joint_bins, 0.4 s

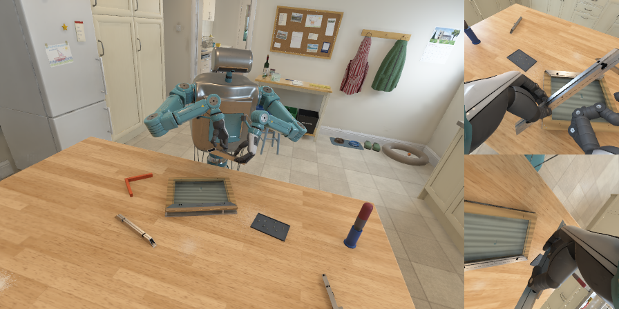R joints 82 33 -60 130 59 -100 -54, 485 -115 984, 80 -25 -55, -25 69 -67, 25, tips 16 19 107, 17 74 108, 6 44 74. L joints 75 24 -62 114 55 -87 114, 486 -27 939, -17 -67 -73, -86 -26 44, 8, tips 15 -33 125, 23 -56 125, 6 -57 125. Torso joints 230. Base. Camera 1419 -347 1501, -83 27 -48, 25 96 10

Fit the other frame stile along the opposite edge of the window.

142 123 106 132 126 127 93 66 128 128 128 128 128 128 128 128 128 128 128 128 128 128 128 128 0 128 128 128 128 128 128 128 128 128 128 128 128 128
